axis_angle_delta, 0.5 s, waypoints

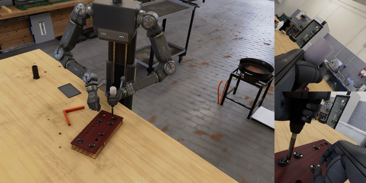R 469 34 848, 15 41 -90, 96 16 24, 2, tips 15 29 91, 15 51 92, 5 37 62, -8 34 55, -18 33 50. L 491 65 968, 50 -86 6, -85 -51 -13, 0, tips 30 -55 85, 16 -31 58, 5 -29 58, -7 -26 55, -18 -25 53. Base. Camera 1541 431 1787, -81 -14 -57, -22 97 8

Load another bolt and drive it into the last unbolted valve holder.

right position: 0.0 0.0 0.0; gripper: 0.2; thumb: 0.0 0.1 0.0; index: 0.0 0.0 0.0; middle: 0.0 0.0 0.0; ring: 0.0 0.0 0.0; little: 0.0 0.0 0.0
left position: 0.0 0.1 -0.5; rotation: 0.91 0.43 0.00 0.3; thumb: -0.2 -0.3 -0.2; index: 0.1 -0.8 -1.2; middle: 0.0 -0.8 -1.0; ring: -0.2 -0.9 -1.2; little: -0.1 -0.8 -1.5
base: 0.0 0.0 0.0
